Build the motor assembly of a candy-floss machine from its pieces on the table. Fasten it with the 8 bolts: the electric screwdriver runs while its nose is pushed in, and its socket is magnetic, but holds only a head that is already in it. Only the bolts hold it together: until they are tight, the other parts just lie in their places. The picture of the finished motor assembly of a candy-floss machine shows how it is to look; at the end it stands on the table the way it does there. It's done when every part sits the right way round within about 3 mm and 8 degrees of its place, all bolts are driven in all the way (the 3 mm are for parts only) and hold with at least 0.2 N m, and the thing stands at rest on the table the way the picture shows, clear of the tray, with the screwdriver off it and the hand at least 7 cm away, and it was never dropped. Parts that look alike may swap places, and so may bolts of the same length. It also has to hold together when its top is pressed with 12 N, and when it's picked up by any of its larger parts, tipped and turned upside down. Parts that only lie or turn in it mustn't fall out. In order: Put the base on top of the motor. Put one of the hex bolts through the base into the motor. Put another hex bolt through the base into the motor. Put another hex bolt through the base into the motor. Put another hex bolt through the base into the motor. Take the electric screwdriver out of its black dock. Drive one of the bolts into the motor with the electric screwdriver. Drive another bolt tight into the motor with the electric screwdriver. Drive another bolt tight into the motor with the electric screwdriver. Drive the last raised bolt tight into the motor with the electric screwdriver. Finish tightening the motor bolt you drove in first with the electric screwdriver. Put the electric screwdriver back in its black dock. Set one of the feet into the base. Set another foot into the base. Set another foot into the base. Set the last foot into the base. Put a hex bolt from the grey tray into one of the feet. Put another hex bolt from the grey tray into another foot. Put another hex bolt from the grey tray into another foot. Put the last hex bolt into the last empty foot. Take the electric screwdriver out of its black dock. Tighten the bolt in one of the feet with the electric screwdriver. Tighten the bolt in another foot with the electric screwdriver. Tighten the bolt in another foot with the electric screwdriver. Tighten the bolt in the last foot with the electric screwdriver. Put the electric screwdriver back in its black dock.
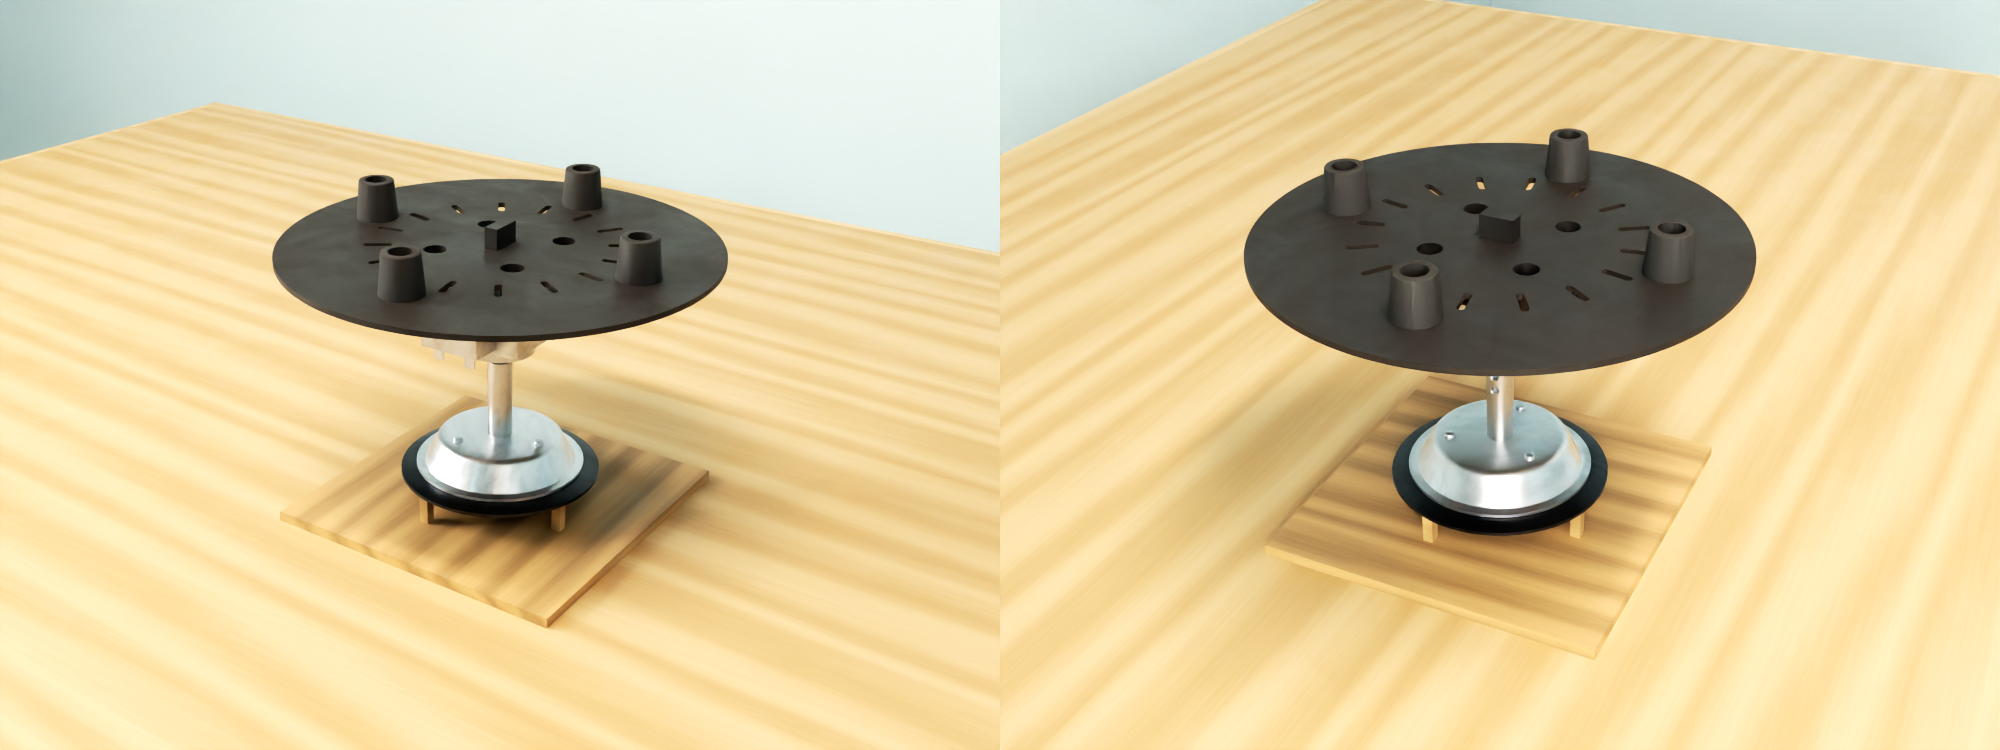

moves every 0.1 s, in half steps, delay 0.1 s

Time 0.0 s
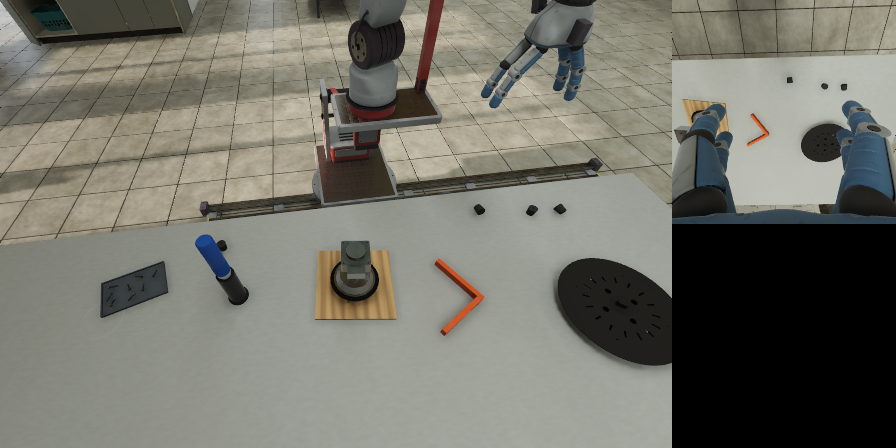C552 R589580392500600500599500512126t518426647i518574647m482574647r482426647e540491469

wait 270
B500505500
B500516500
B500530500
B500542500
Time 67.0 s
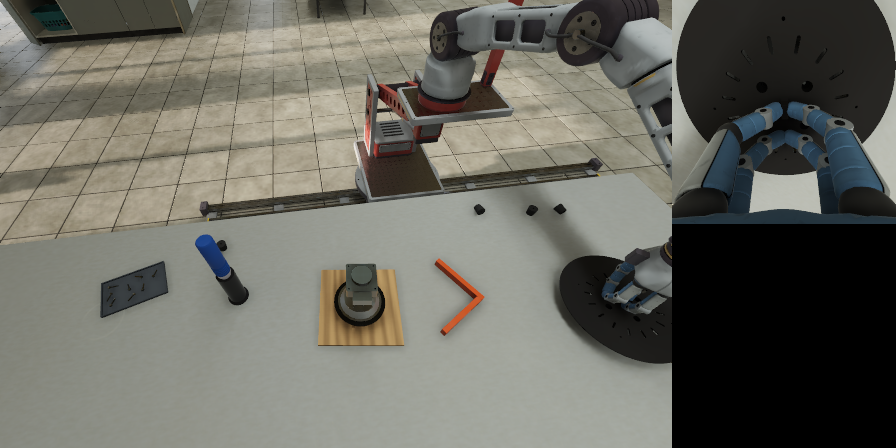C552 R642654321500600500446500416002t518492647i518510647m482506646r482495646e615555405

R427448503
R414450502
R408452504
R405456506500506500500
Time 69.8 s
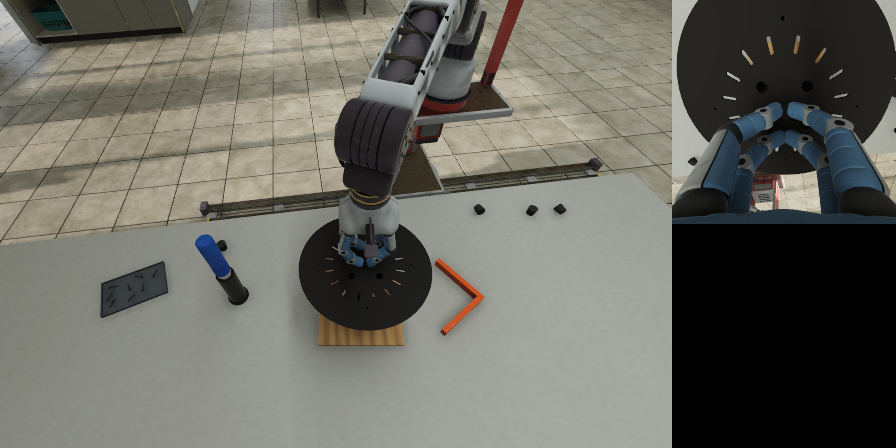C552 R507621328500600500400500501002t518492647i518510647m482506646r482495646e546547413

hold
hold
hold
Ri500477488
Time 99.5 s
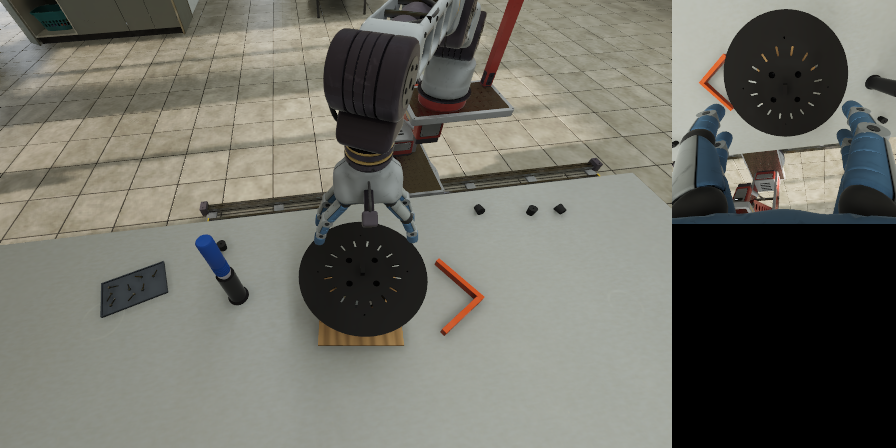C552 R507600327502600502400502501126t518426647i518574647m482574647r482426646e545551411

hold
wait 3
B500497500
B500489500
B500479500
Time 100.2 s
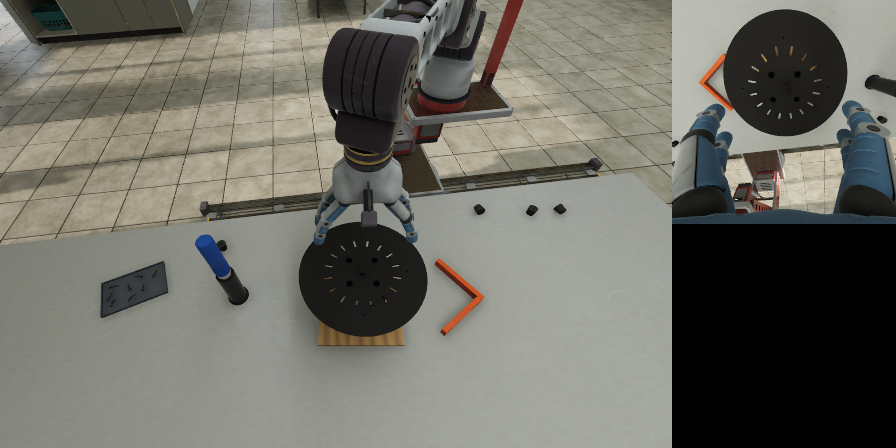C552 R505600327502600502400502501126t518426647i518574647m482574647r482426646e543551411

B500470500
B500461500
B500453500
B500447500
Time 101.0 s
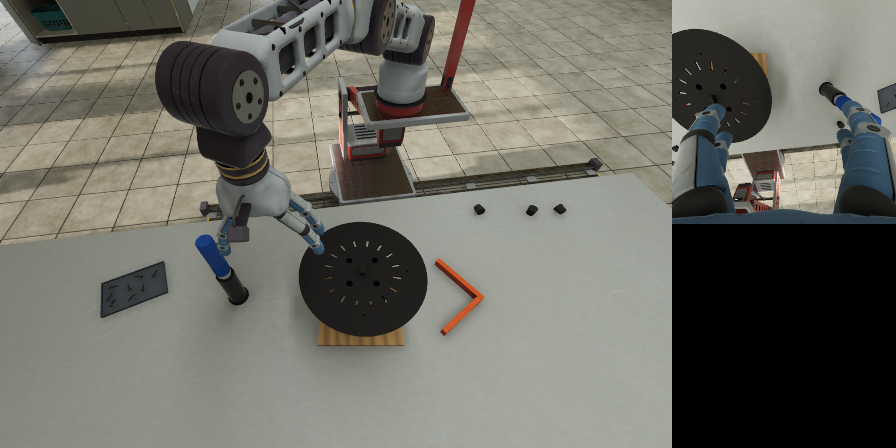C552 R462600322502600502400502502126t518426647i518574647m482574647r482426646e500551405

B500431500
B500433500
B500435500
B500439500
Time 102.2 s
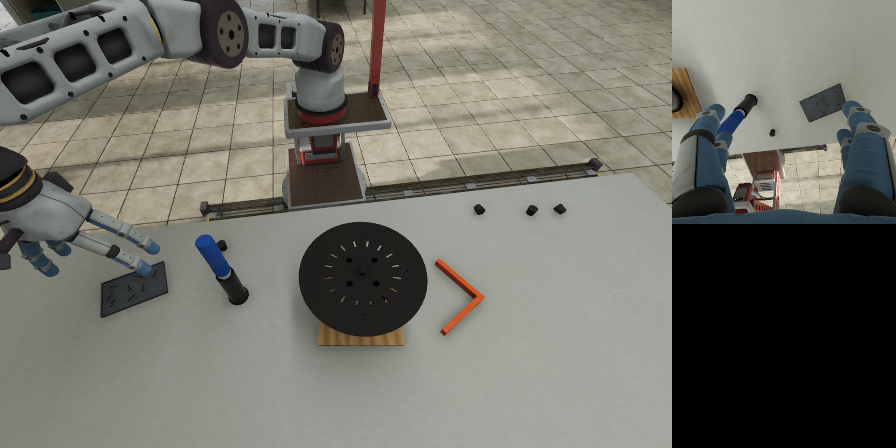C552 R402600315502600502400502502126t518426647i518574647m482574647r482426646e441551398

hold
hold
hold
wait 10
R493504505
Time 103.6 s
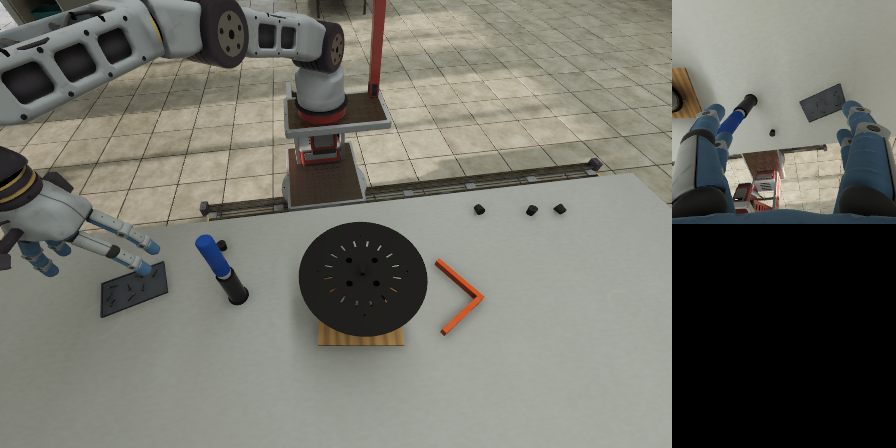C552 R403600315502600502400502502126t518426647i518574647m482574647r482426646e441551398

R481512513500502500500
R469528522500506500500
R462546527499508502500
R456560530499508502500
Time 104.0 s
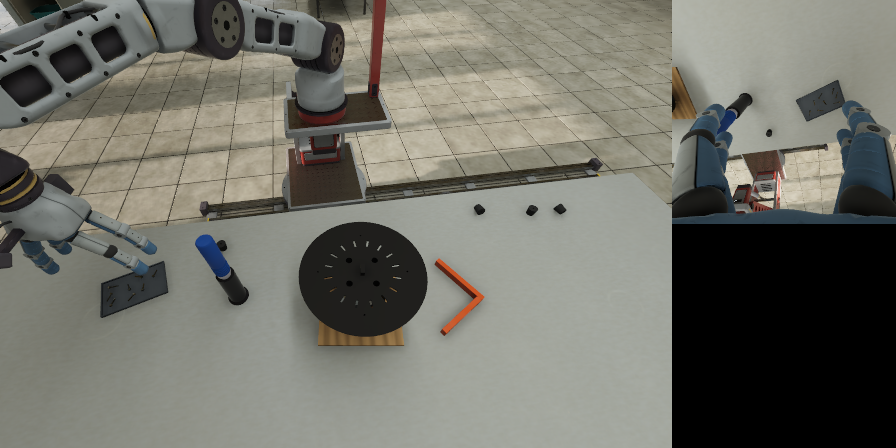C552 R397606319502600502400502505126t518426647i518574647m482574647r482426646e439547402

R452572533500508500500
R449578533497508501500
R448578535497508501500
R451580534499506502500
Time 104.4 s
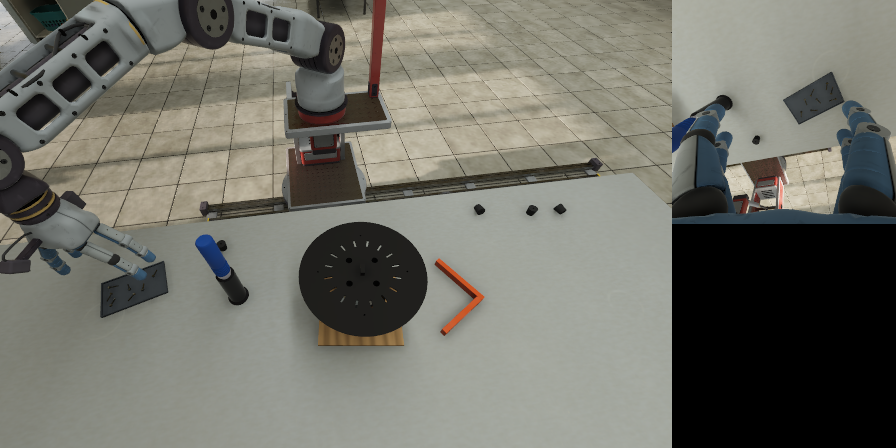C552 R386623326502600501401502512126t518426647i518574647m482574647r482426646e433546406

R452586533499506502500
R452582533499508502500
R453584531500508500500
R459574528499508502500
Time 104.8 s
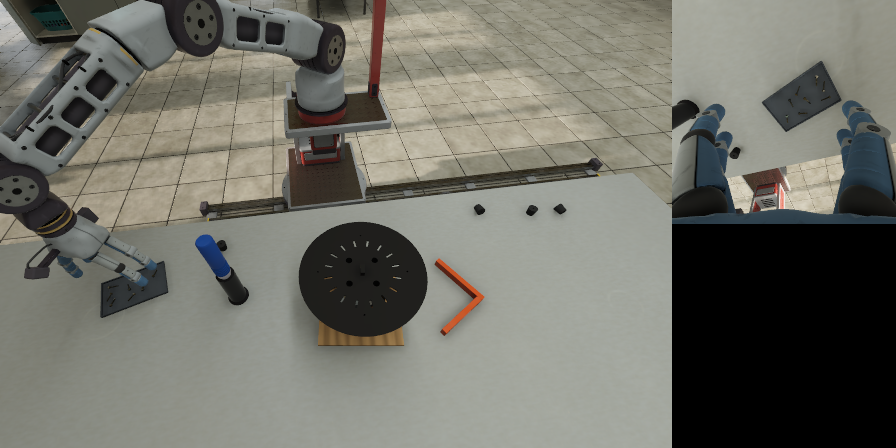C552 R375641333501600501401501517126t518426647i518574647m482574647r482426646e427551407

R469562522499508502500
R478546515499506502500
R484538507500506500500
R492520502
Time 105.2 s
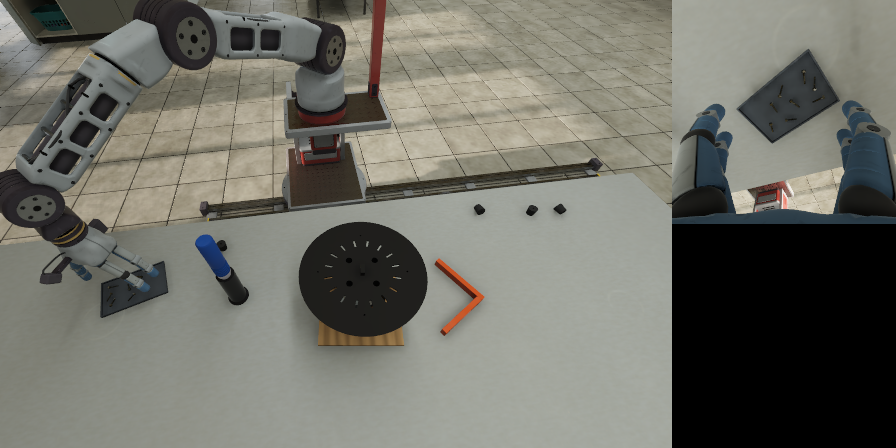C552 R370652337501600500402501522126t518426647i518574647m482574647r482426646e423556407

R497508501499502502500
hold
hold
hold
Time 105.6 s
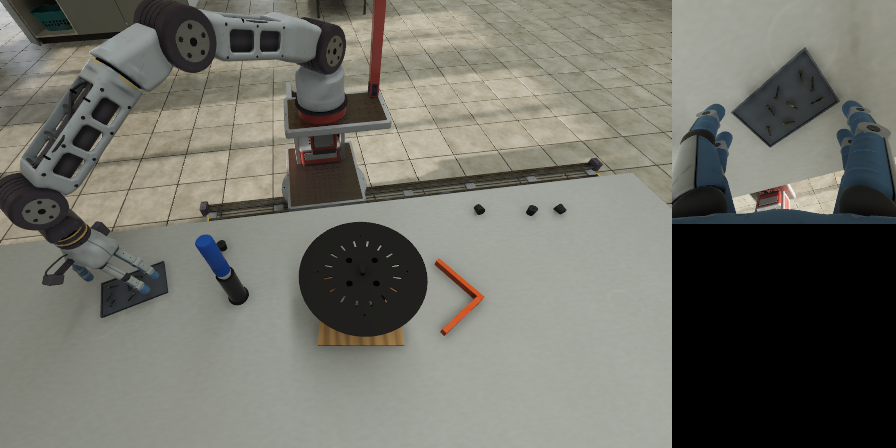C552 R370653337500600500403500523126t518426647i518574647m482574647r482426646e423556407

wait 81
R500500500500496500500t500503500i500497500m500497500r500503500
R501498498498486499500t500507500i500494500m500494500r500507500
R499498497498476499500t500509500i500491500m500491500r500510500
R497502496498466499500t500510500i500490500m500490500r500510500
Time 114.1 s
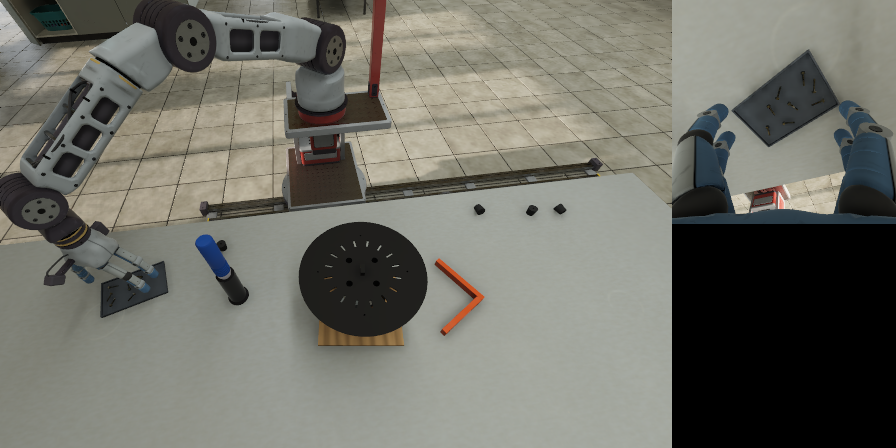C552 R370653337500600499401501513119t518433647i518567647m482567647r482433647e423556407

R499508493497456496500t500509500i500490500m500490500r500510500
R502514488495448497500t500507500i500490500m500490500r500510500
R502522485494444499500t500506500i500490500m500489500r500511500
R502524485496442500500t500506500i500490500m500489500r500511500
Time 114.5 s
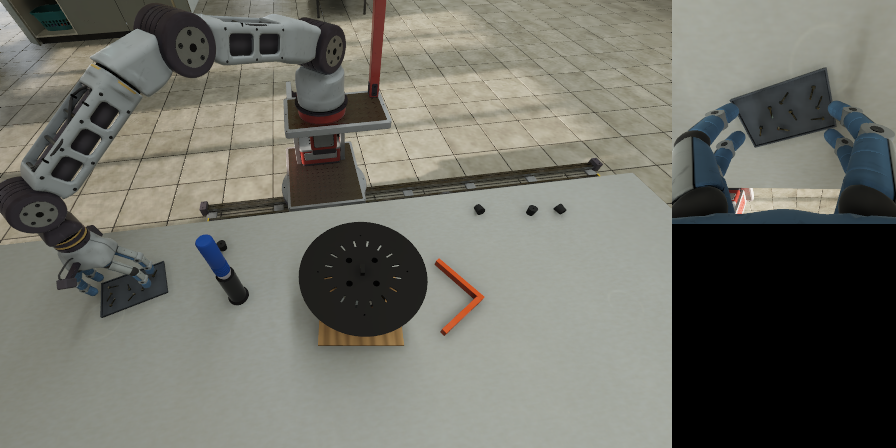C552 R370656334503600496403502476096t518443647i518555647m482554647r482446647e422559407

R501524487496446500500t500506500i500490500m500489500r500511498
R501518489496454500500t500507499i500489495m500489494r500511493
R499512493496464500500t500508500i500489491m500489490r500511489
R499510497497472498500t500508498i500490488m500490487r500511487
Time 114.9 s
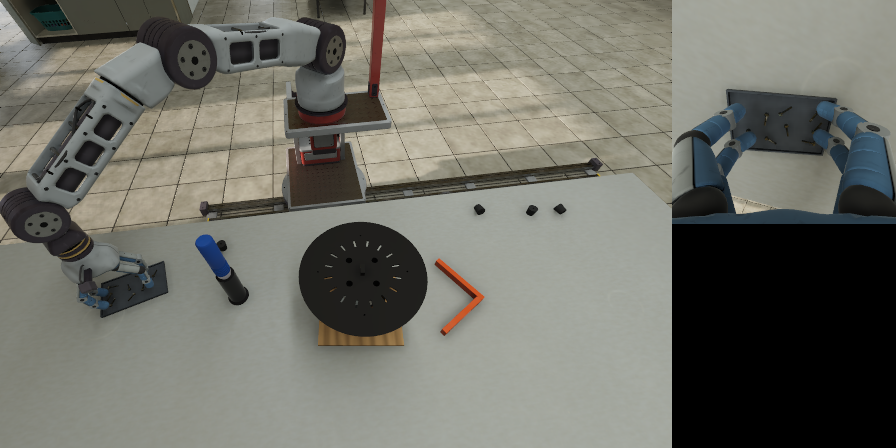C552 R370660332505600495417501444073t518452646i518540643m482539642r482461640e421564405

R498506499498482499500t500509494i500491488m500491489r500510490
R500500500497492501500t500509491i500490492m500490493r500510495
Rt500509488i500490496m500490497r500510498
R499498502500500500500t500509490i500490499m500490499r500510500
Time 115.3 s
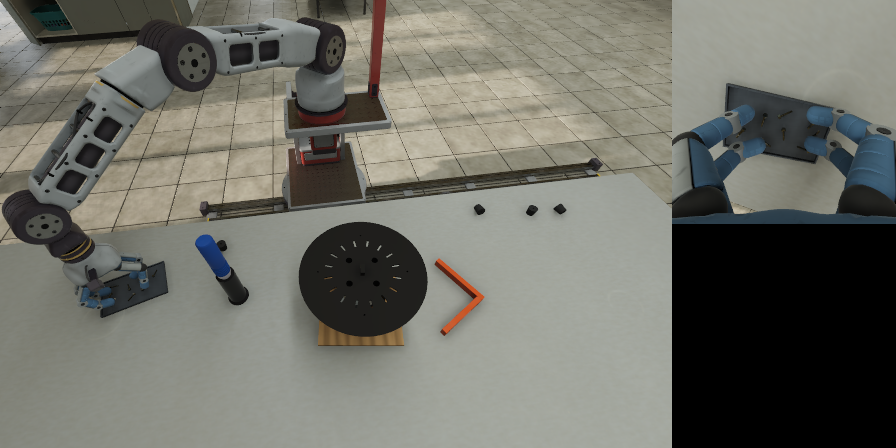C552 R370660332505600493423500437048t518464637i518528631m482527631r482474631e421564406

Rt500509494i500490500m500490500r500511500
Rt500508497i500489500m500489500r500507500
Rt500506499i500495500m500495500r500505500
Rt500505500i500494500m500495500r500504500
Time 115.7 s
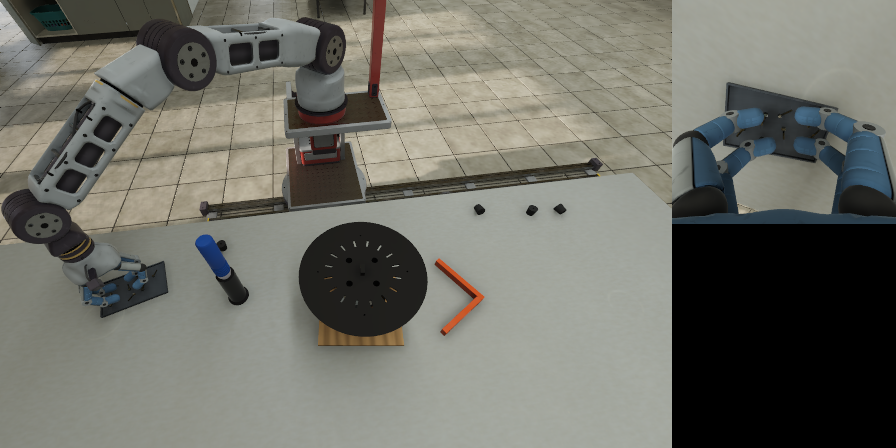C552 R370661332505600494422500437026t518475631i518517631m482516631r482484631e421564406

Rt500506500
Rt500508500
hold
Rt500505500
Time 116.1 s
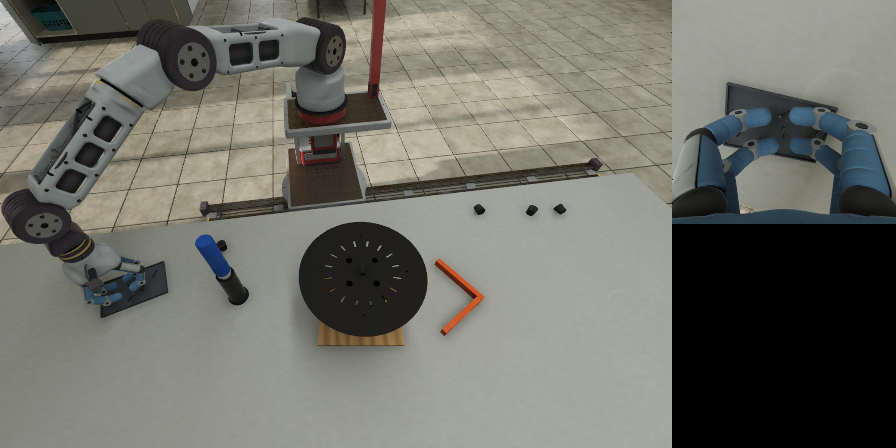C552 R370661332505600494422500437015t518483631i518513631m482513631r482487631e421564406

Rt500500499i500499499m500499499r500501499
Rt500502498i500495497m500495497r500505497
Rt500505497i500491495m500491495r500510495
Rt500507497i500489494m500489494r500511494
Rt500501501i500504502m500504502r500496502
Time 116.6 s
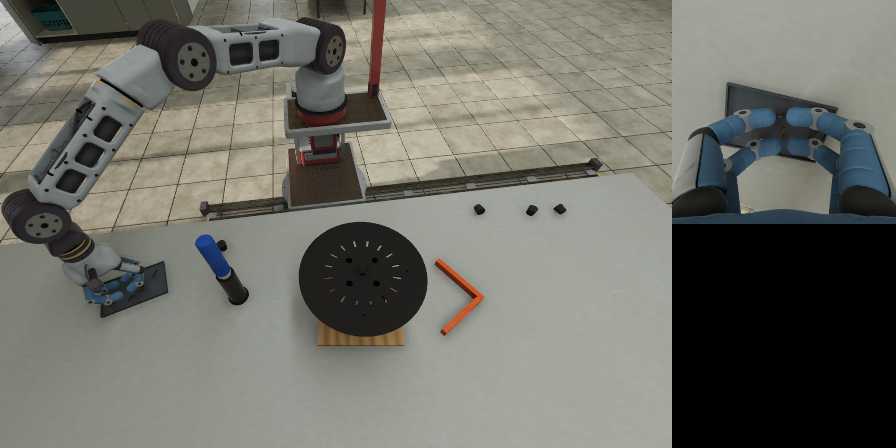C552 R370661332505600494422500437004t518487628i518507627m482507627r482493627e421564406

Rt500498503
hold
Rt500499501
hold
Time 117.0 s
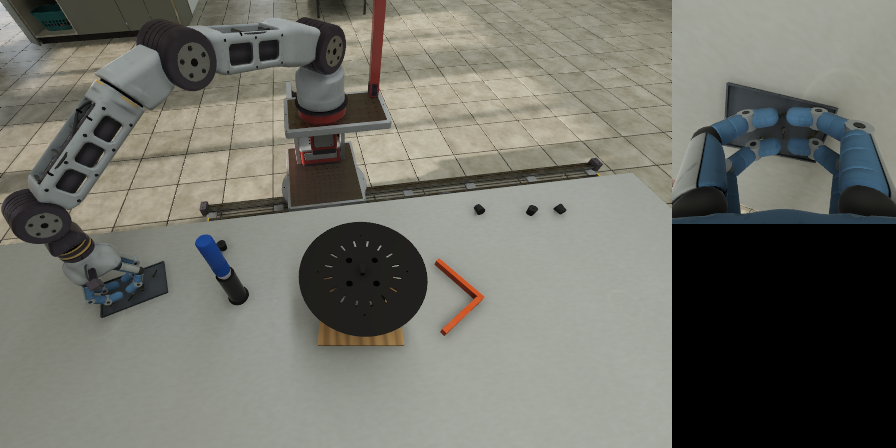C552 R370661332505600494422500437010t518487631i518512630m482512630r482488630e421564406

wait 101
R500506500
R501518498500502500500
R501526498
R500526500500502500500
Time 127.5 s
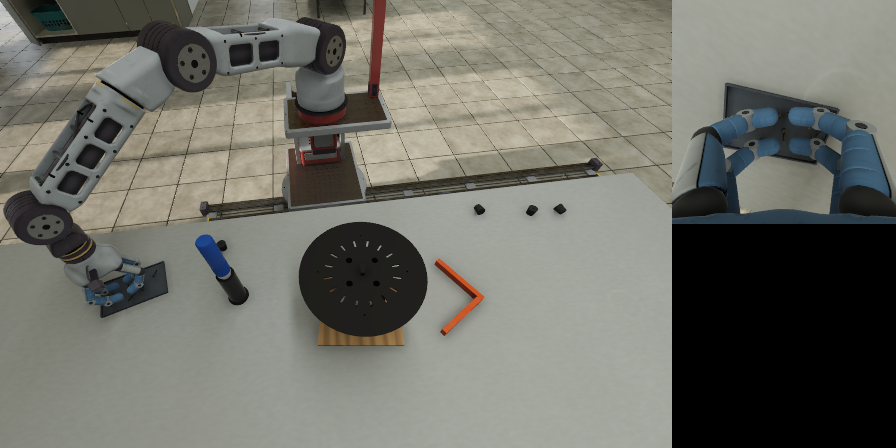C552 R370663332505600494422500437010t518487630i518513630m482513630r482487630e420566405

R500524500
R500520500
R500514500
hold
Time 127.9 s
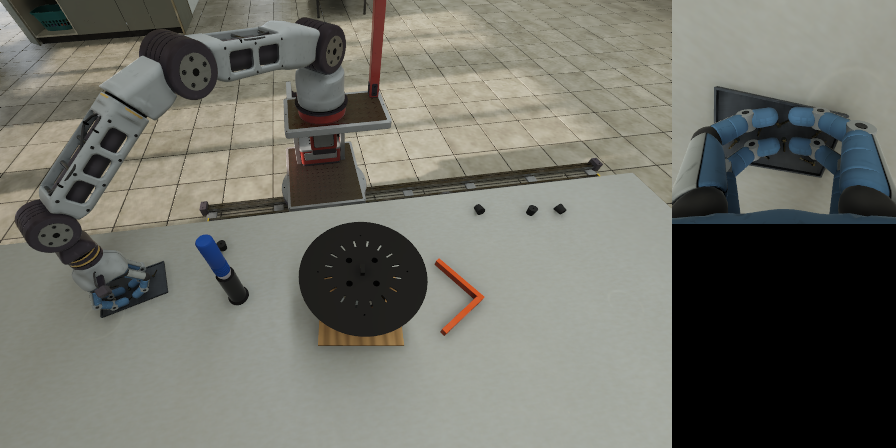C552 R370668332505600494422500438010t518487630i518513630m482513630r482487630e420569404

hold
hold
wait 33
R500498500
R500496500
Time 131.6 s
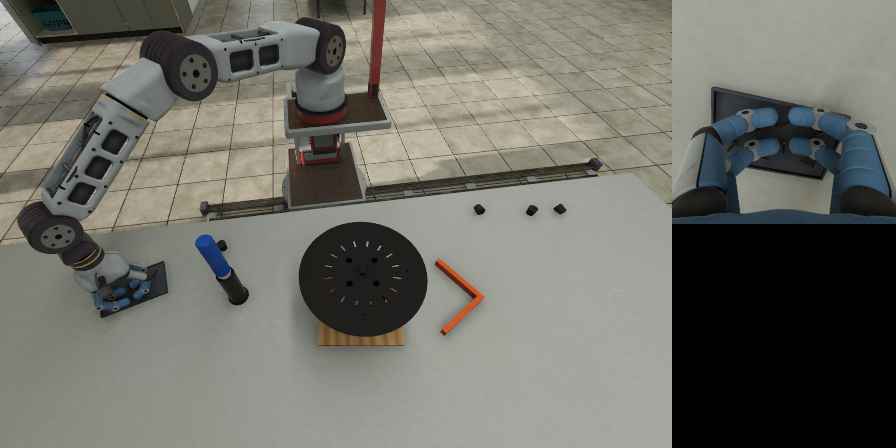C552 R370668332505600494422500438010t518487630i518513630m482513630r482487630e420569405

hold
R502500501
R502502501
hold
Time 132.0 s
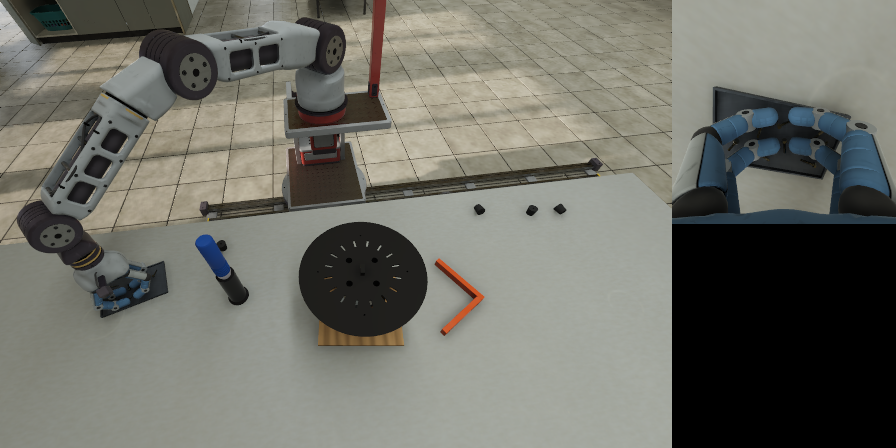C552 R370668332505600494422500438010t518487630i518513630m482513630r482487630e420568405

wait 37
R500498500
R500496500
R501498498500502500500
hold
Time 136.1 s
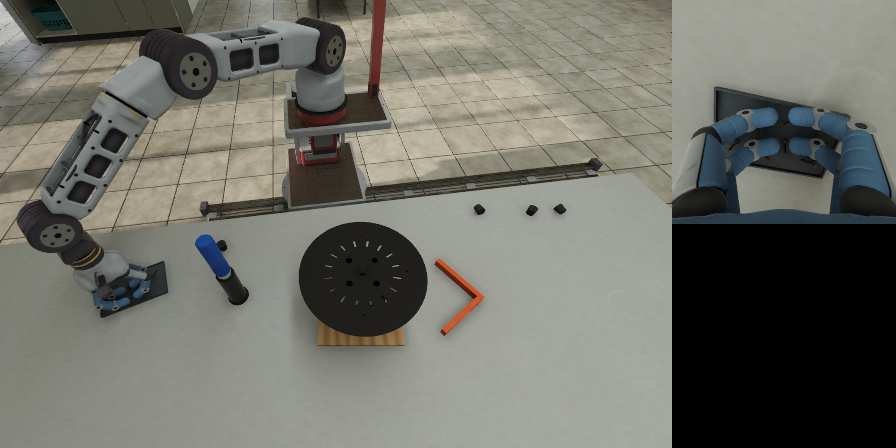C552 R370667332505600494421500438010t518487630i518513630m482513630r482487630e420568405

hold
hold
R498502499
hold
hold
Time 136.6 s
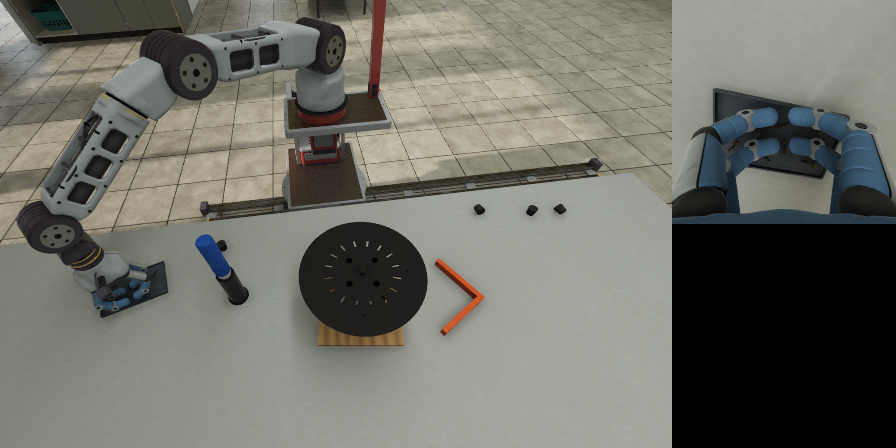C552 R370668331505600494421500439010t518487630i518513630m482513630r482487630e420569404

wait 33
Rt500501500
Rt500503499i500497499m500497499r500503499
R500502500i500496498m500496498r500504498
Rt500503499
hold
Ri500498500m500498500
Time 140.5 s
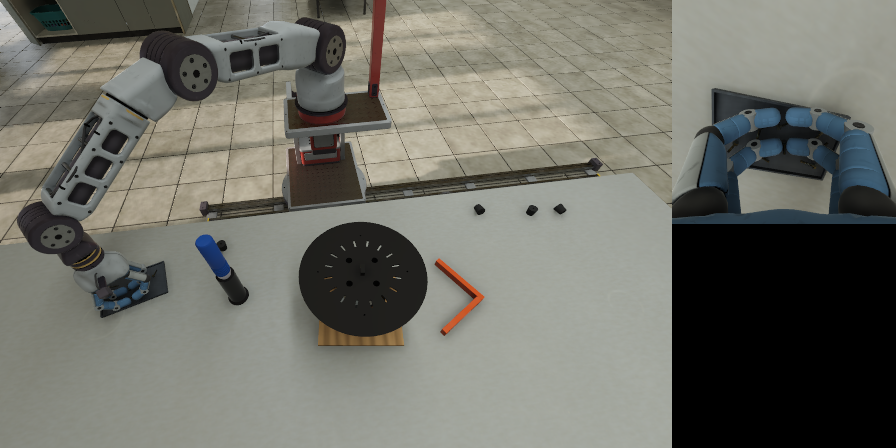C552 R370668331505600494421500439003t518490629i518509629m482509629r482491628e420569404

Rt500501500r500501500
Rt500501500r500502500
Rt500502500i500499500m500498500
Ri500499500
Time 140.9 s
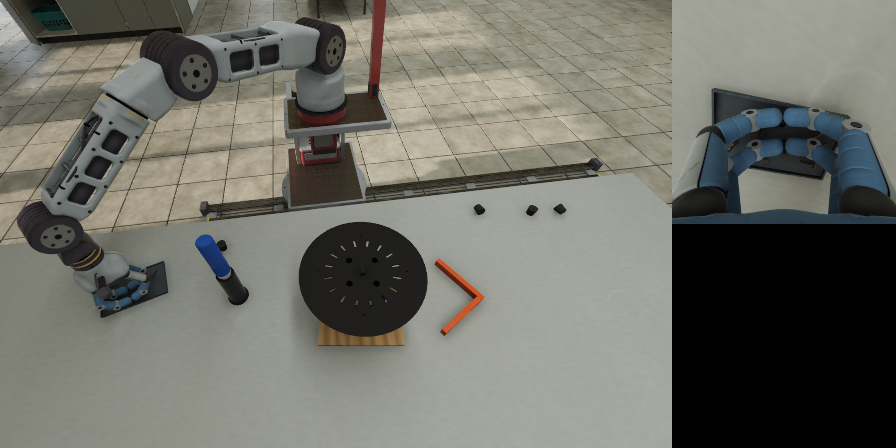C552 R370668331505600494421500439000t518491629i518508629m482509629r482491629e420569404

Ri500499500r500502500
hold
R500500500
R501498498m500498499
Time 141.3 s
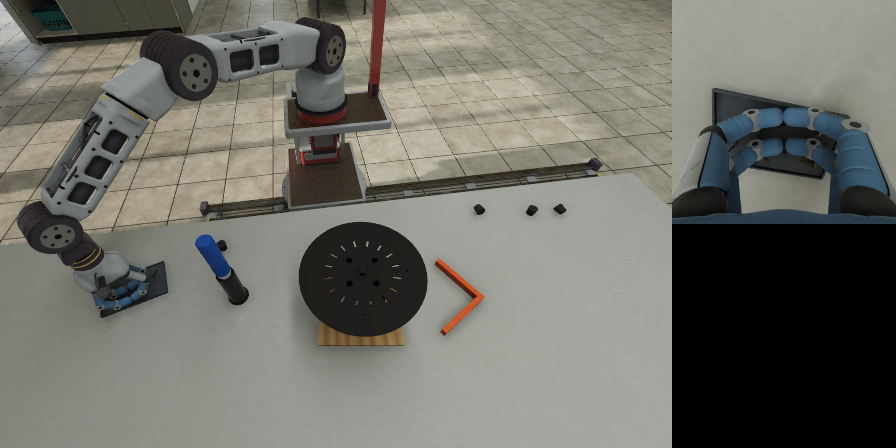C552 R370668331505600494421500439000t518493629i518507629m482509629r482491629e420569404

R501494498
R501488498t500501500i500498500m500497499r500503499
R500488500
Rt500502499r500502499
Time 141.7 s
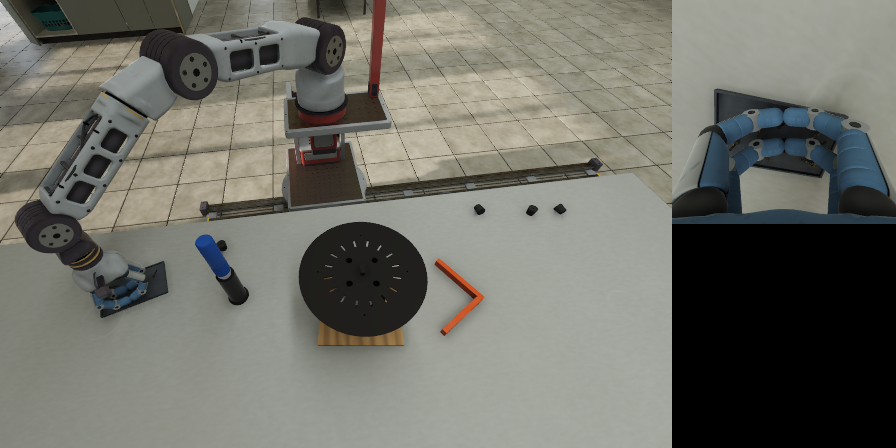C552 R371666331505600494421500439000t518493630i518507629m482507629r482493629e420567405

Rt500502499i500498499r500502499
Rm500498499
hold
Rr500502499
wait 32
R500498500
R500490500t500499500i500500499m500500501r500501500
R500482500t500496501i500504501m500504501r500497501
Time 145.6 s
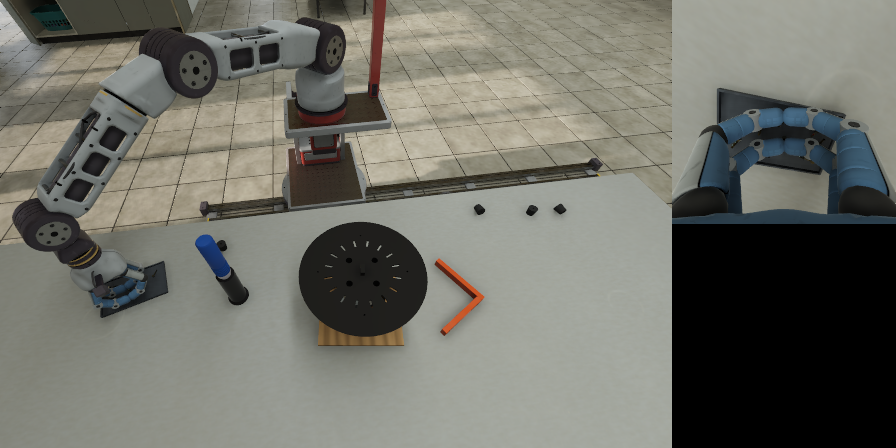C552 R370665331505600494421500439000t518493630i518507629m482507629r482493629e420567405

R500478500t500494501i500506502m500506502r500494502
R500482500
R500488500
Ri500502500r500498500
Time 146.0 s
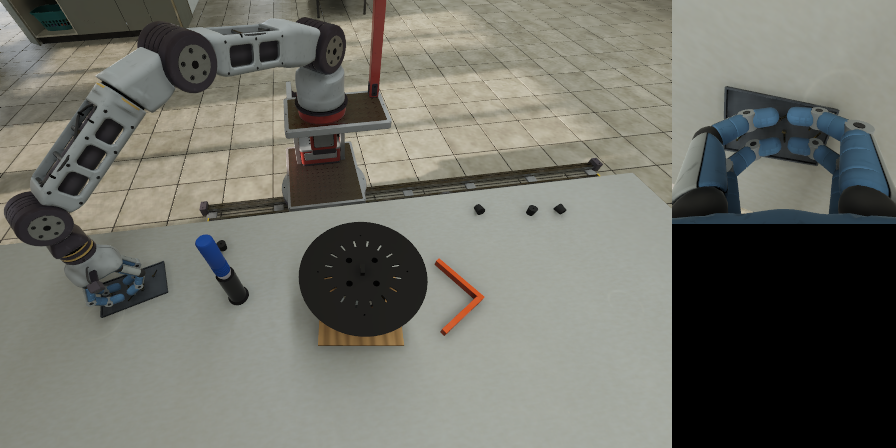C552 R370661331505600494421500439009t518487631i518512631m482512631r482488631e421565405

Rm500501500
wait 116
R500500500500502500500
R502498501500508500500
R504494500498514499500
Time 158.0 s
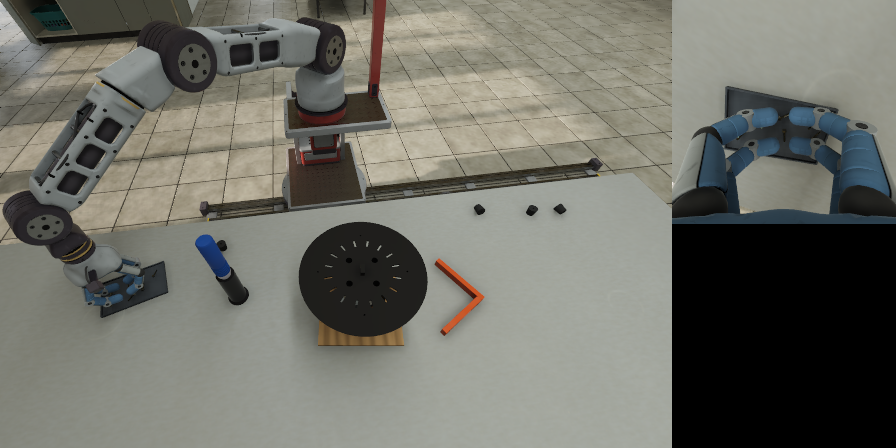C552 R371661331505600494420500440010t518487631i518513631m482513631r482487631e421564405

R512492500496520500500
R518496496496524500500
R524498495497528498500
R523500497497528498500
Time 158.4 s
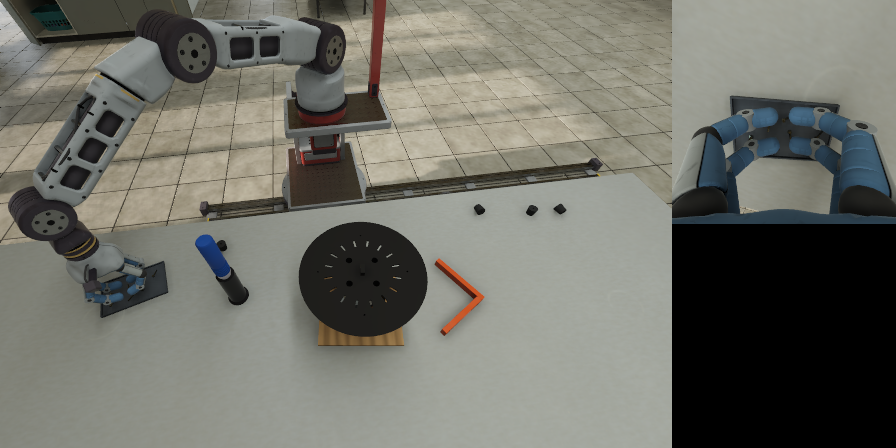C552 R373660331504599490412499453010t518487631i518513631m482513631r482487631e423559406

R519500499497524498500
R513502498497518498500
R505504498497514498500
R502502501498510499500
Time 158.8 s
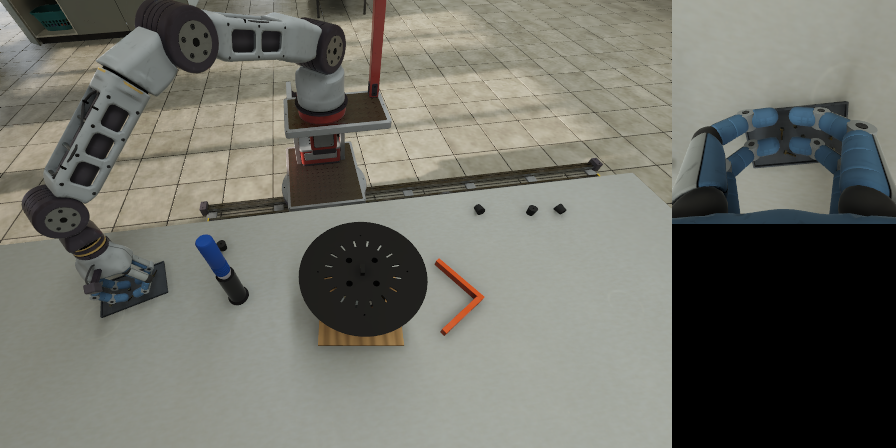C552 R377660330504599487405500469010t518487631i518513631m482513631r482487631e424555406

hold
R500500500
hold
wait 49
R500506500
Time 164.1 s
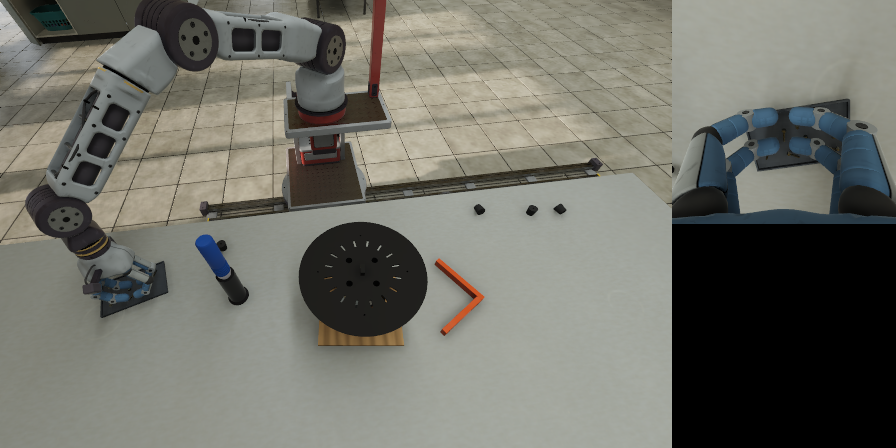C552 R377660330504599487404500472010t518487631i518513631m482513631r482487631e424555407

R500518500500504500500
R499526502500506500500
R499528502500504500500
R497524501500504500500
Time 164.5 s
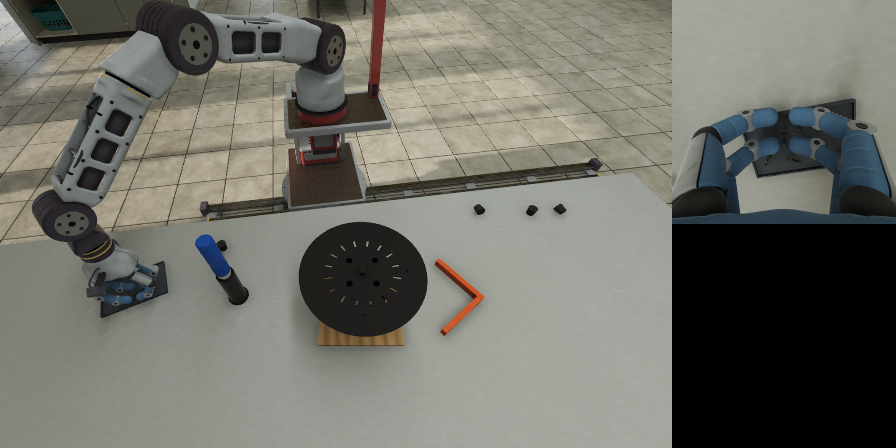C552 R377665331504599487403500474010t518487631i518513631m482513631r482487631e424558406

R498520499
R500514500500500500500
hold
hold
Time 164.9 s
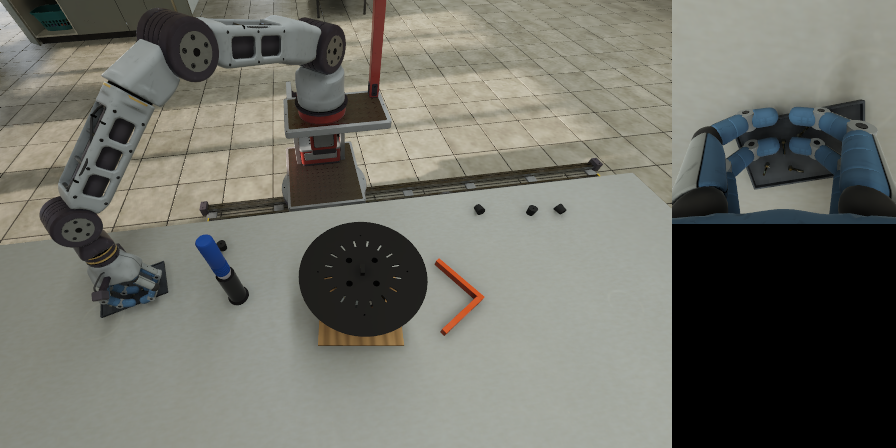C552 R377668330503599487403500475010t518487631i518513631m482513631r482487631e423560405

hold
hold
hold
hold
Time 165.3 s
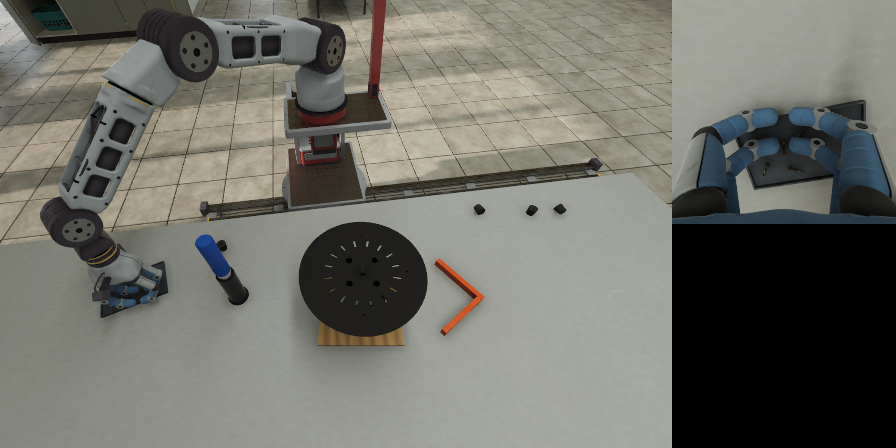C552 R377668330503599487403500475010t518487631i518513631m482513631r482487631e423560405

hold
hold
hold
hold
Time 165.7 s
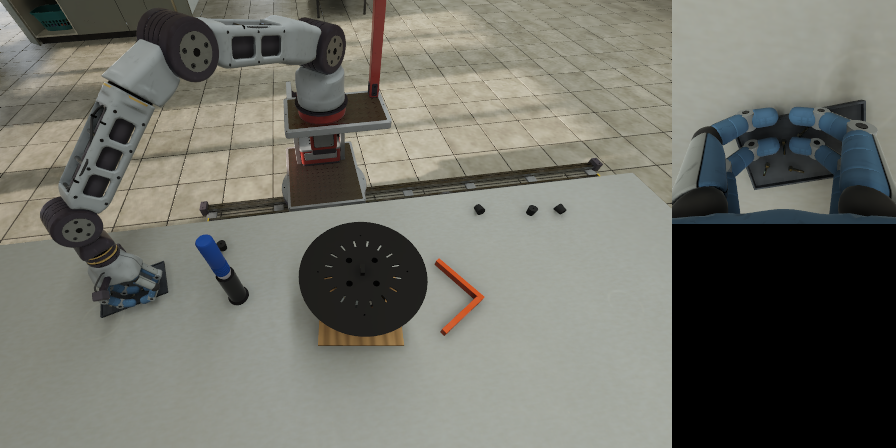C552 R377668330503599487403500475010t518487631i518513631m482513631r482487631e423560405

hold
hold
hold
hold
hold
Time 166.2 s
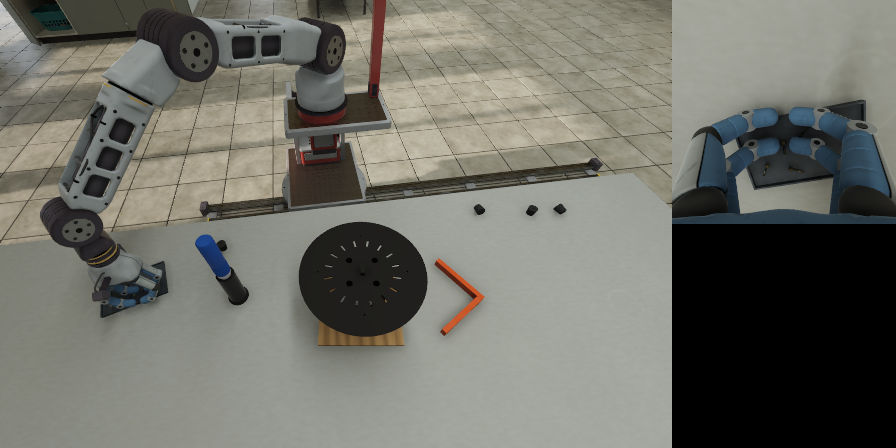C552 R377668330503599487403500475010t518487631i518513631m482513631r482487631e423560405

hold
hold
hold
hold
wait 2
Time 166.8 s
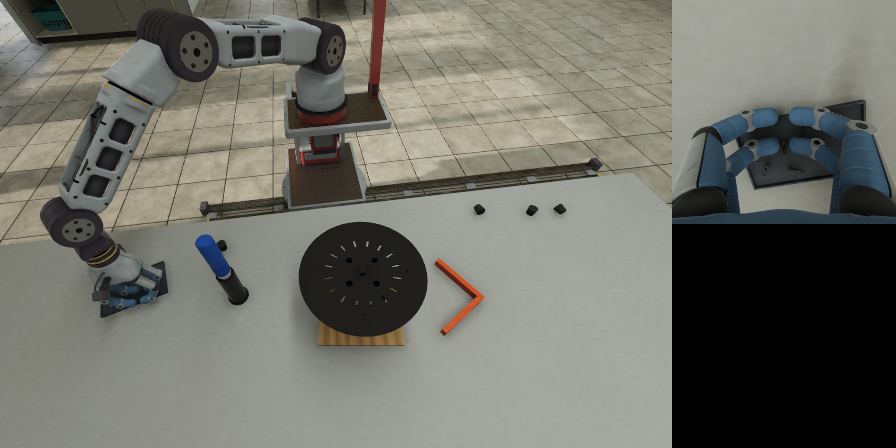C552 R377668330503599487403500475010t518487631i518513631m482513631r482487631e423560405

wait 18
R500498500
hold
R501498498500498500500
R501500498500496500500
hold
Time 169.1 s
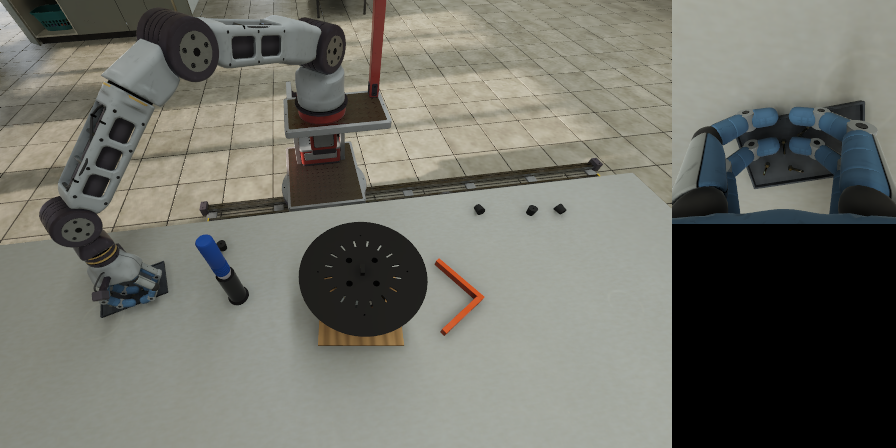C552 R377668330504599487404500474010t518487631i518513631m482513631r482487631e423560405

R500502500
R500502500
hold
hold
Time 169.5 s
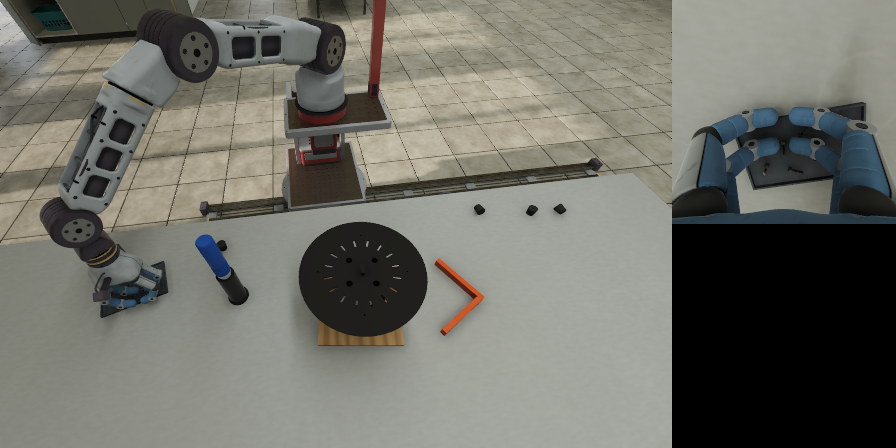C552 R377668330504599487404500473010t518487631i518513631m482513631r482487631e423560405

hold
hold
hold
hold
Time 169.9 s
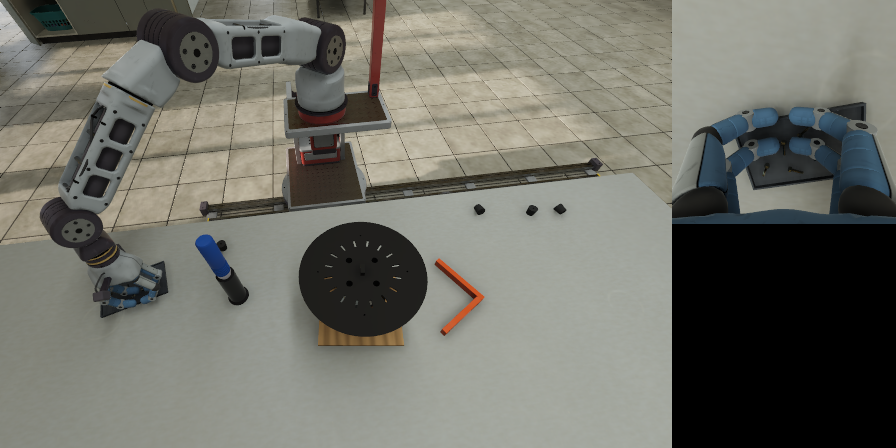C552 R377668330504599487404500473010t518487631i518513631m482513631r482487631e423560405

hold
hold
hold
hold
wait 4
